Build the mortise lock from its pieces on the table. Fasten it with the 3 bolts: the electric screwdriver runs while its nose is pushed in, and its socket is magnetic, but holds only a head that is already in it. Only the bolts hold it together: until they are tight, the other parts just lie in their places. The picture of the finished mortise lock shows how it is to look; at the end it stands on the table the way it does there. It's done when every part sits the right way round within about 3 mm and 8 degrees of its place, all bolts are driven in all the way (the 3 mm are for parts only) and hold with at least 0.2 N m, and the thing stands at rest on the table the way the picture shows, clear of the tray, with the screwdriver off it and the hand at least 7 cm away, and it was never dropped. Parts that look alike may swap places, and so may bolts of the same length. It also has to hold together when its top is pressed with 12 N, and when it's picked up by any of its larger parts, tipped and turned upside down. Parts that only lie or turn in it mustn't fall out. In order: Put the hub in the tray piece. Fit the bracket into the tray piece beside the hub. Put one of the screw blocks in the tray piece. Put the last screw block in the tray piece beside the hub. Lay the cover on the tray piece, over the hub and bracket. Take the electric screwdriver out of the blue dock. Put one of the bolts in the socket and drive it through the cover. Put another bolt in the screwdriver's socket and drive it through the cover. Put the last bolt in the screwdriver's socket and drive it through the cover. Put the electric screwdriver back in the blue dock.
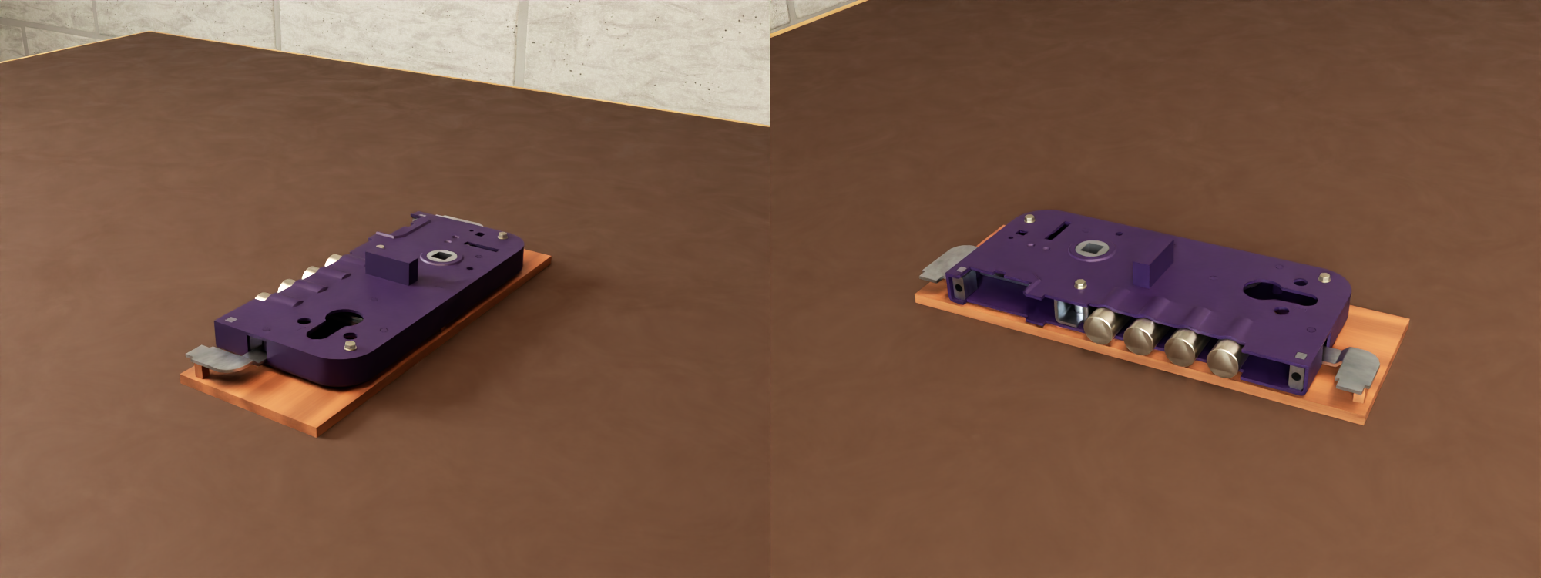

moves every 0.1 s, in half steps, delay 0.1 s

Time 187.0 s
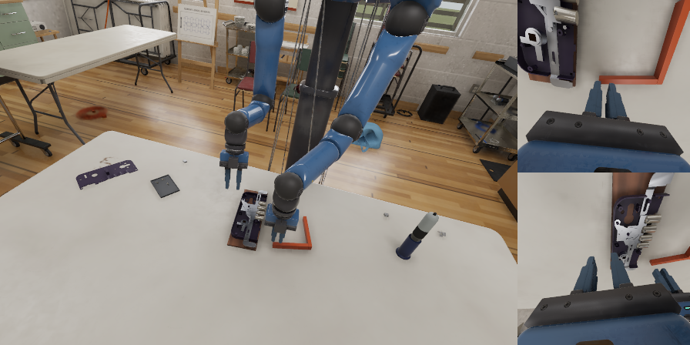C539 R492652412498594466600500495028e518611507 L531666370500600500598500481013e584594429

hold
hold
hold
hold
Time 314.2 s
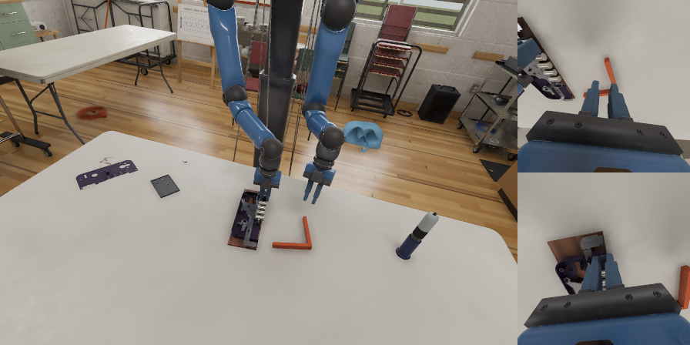C539 R523672422500600498598500482019e488601493 L560652401484594471588500453020e573611497

R498492500
R498484500
R498480502
R500476502
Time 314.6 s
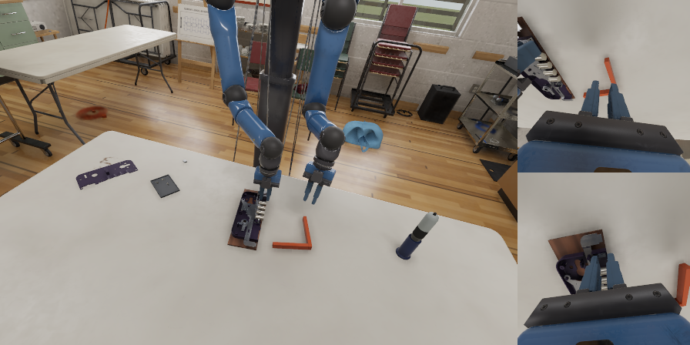C539 R523671421500600498598500482016e488601493 L560652401484594471588501453020e573611497

R500476500
R500476500
R498486500
hold
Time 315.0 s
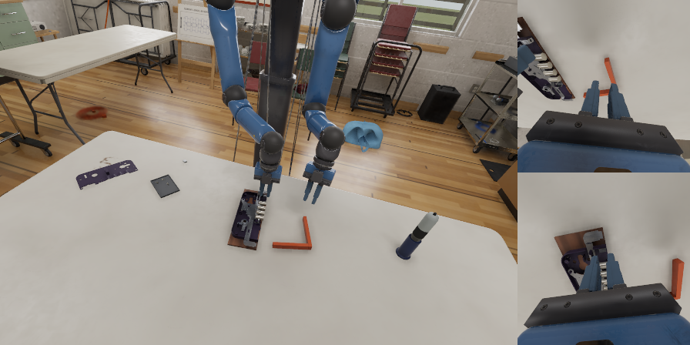C539 R523665421500600498598500482016e488602494 L560652401484594471588501453020e573611497

hold
hold
hold
hold
hold
hold
hold
hold
hold
hold
hold
hold
hold
hold
hold
hold
hold
hold
hold
hold
hold
hold
hold
hold
hold
R500498500
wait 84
B500498500
B500491500
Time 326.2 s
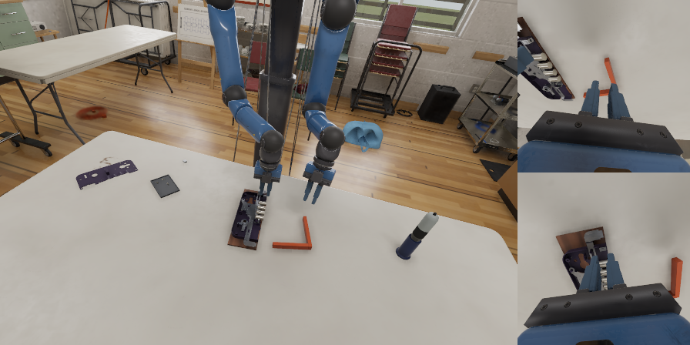C539 R523665421500600498598500482016e488602494 L560652401484594471588501453020e573611497

B500478500
B500465500
B500456500
B500449501
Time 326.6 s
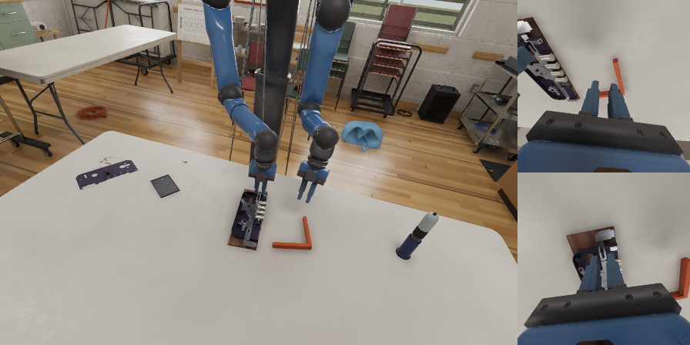C539 R516665424499600498598501482016e479602497 L553652403483594471588501453020e564611499

B500445501
B500446500
B500451500
R504500499 B500459501
